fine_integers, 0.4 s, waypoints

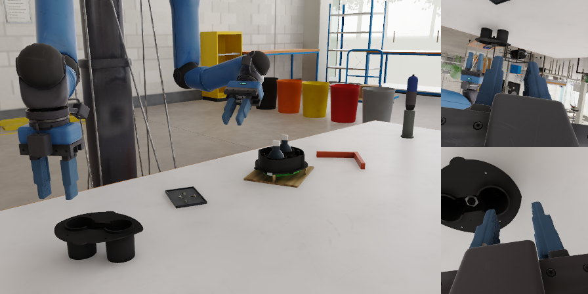R 534 -408 124, -1 1 -100, -75 -67 0, 41. L 459 79 183, 35 -74 -58, 90 43 0, 28. Base. Camera 1277 -635 389, -75 61 -25, 64 77 -1
53410,-40849,12371,-28585,12800,182,4139,45942,7862,18303,12100,19102,-6221,2825,0,0,0

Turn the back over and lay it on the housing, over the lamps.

53505,-40476,4260,-28589,13065,100,4139,45949,7855,18305,12119,19111,-6203,2825,1,-5,-1
